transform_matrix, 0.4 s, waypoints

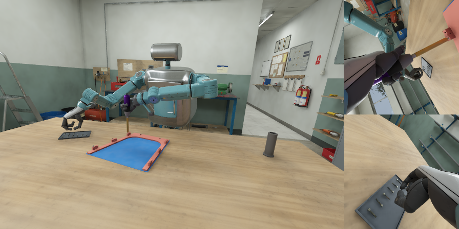R 658 -318 31, 6 6 -100, 82 -58 1, 0, tips 18 37 106, 18 57 108, 6 43 74. L 561 -80 162, 71 -59 -39, 65 76 3, 0, tips 65 -96 78, 21 -30 75, 5 -28 61. Base. Camera 1193 523 353, -89 -39 -24, -41 91 4
right matrix: 0.575 0.816 0.059 0.658 0.814 -0.577 0.061 -0.318 0.084 0.013 -0.996 0.031; gripper: 0.000; thumb: 0.018 0.037 0.106; index: 0.018 0.057 0.108; middle: 0.006 0.043 0.074
left matrix: -0.271 0.654 0.706 0.561 0.276 0.756 -0.594 -0.080 -0.922 0.034 -0.385 0.162; gripper: 0.000; thumb: 0.065 -0.096 0.078; index: 0.021 -0.030 0.075; middle: 0.005 -0.028 0.061
base: 0.000 0.000 0.000

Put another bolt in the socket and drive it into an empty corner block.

right matrix: 0.574 0.816 0.059 0.658 0.814 -0.577 0.061 -0.318 0.084 0.013 -0.996 0.030; thumb: 0.017 0.037 0.106; middle: 0.006 0.043 0.073
left matrix: -0.265 0.655 0.708 0.562 0.275 0.755 -0.595 -0.079 -0.924 0.037 -0.380 0.158; thumb: 0.065 -0.095 0.080; index: 0.021 -0.030 0.068; middle: 0.006 -0.032 0.057
